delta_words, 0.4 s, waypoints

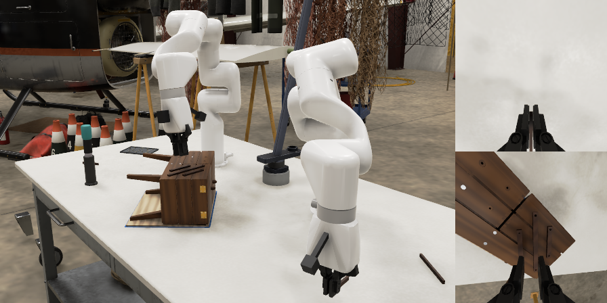R -151 412 1496, 11 98 -15, 64 -18 -74, 20. L 205 554 939, -2 100 1, -77 -2 64, 5. Camera 635, 0 27 96, 100 2 0

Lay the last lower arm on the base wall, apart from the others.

R left 12 up 45 away 60 tipnear 19 cw 4 tipright 15 L left 40 up 28 away 84 tipaway 4 cw 28 tipleft 6 close 5
